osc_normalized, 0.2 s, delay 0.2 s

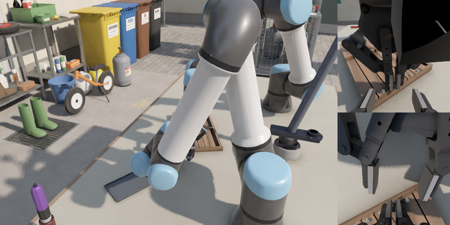R 359 131 812, 2 2 -100, 100 -6 1, 5. L 370 179 811, -18 -92 -34, -98 20 0, 54. Camera 72 1046 1454, 34 -82 -47, -93 -38 -2

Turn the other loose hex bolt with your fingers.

[0.000, 0.000, 0.000, 0.000, 0.000, 0.000, 1.00, 0.000, 0.000, 0.000, 0.000, 0.000, 0.000, -0.26]
